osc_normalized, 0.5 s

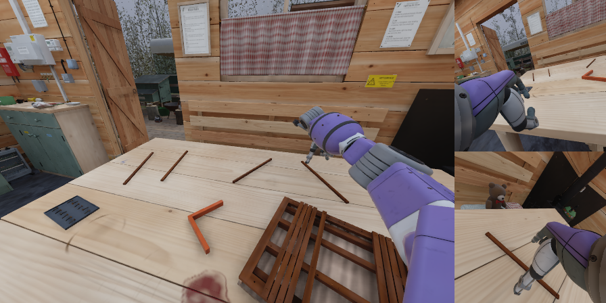R 414 -748 93, -1 0 -100, -36 -93 0, 70, tips 15 -12 123, 16 101 125, 6 43 74, -10 40 66. L 471 271 127, 20 -52 -83, -82 37 -43, 12, tips 17 -28 106, 17 -67 108, 6 -43 74, -10 -41 66. Base. Head -38 26. Camera 197 -57 428, 71 -55 -44, -62 -79 0

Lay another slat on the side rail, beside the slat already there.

[-0.119, -0.060, 0.017, -0.094, 0.019, -0.239, -0.46, 0.000, 0.000, 0.000, 0.000, 0.000, 0.000, 0.000, 0.000, 0.000, 0.000, 0.000, 0.000, 0.000, 0.000, 0.000, 0.000, 0.000, 0.000, 0.74, 0.000, 0.000, 0.000, 0.000, 0.000, 0.000, 0.000, 0.000, 0.000, 0.000, 0.000, 0.000, 0.000, 0.000, 0.000, 0.000, 0.000]
